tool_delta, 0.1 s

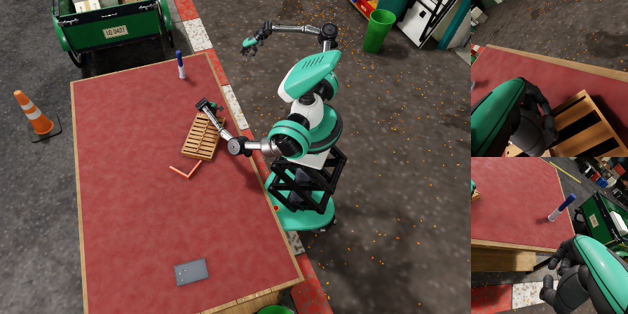R 53 1316 1635, 0 100 0, -98 0 21, 2, tips 18 34 106, 18 59 108, 6 43 74, -10 40 66, -21 39 59. L -161 1550 1359, 2 100 -6, -26 -6 -96, 0, tips 18 -38 106, 19 -55 108, 7 -43 71, -10 -41 63, -21 -40 57. Base. Camera 1579, -1 83 56, 100 2 0

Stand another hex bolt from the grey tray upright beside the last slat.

R500500500500500500499t500501500m500500500r500500500l500500500 L496501482t500503501i500495500m500500502r500500502l500500501
